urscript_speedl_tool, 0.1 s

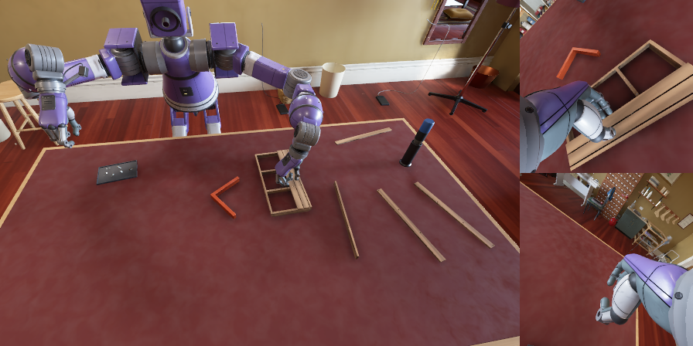R -530 508 595, 0 100 0, 15 0 -99, 16, tips 17 25 106, 17 68 108, 7 43 74, -10 40 66. L 130 752 672, 36 93 2, 91 -36 19, 26, tips 14 -27 125, 24 -68 126, 6 -67 126, -10 -40 66. Base. Camera 789, 1 73 68, 100 -2 0

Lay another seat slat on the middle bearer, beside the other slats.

speedl(in_tool([0.000, 0.000, 0.000, 0.00, 0.00, 0.00]), a=5) # right
rq_move(212) # right
set_thumb([0.000, 0.000, 0.000]) # right
set_index([0.000, 0.000, 0.000]) # right
set_middle([0.000, 0.000, 0.000]) # right
set_ring([0.000, 0.000, 0.000]) # right
speedl(in_tool([0.003, -0.009, -0.003, 0.00, 0.00, 0.00]), a=5) # left
rq_move(186) # left
set_thumb([0.000, 0.000, 0.000]) # left
set_index([0.000, 0.000, 0.000]) # left
set_middle([0.000, 0.000, 0.000]) # left
set_ring([0.000, 0.000, 0.000]) # left
set_base([0.000, 0.000, 0.00])
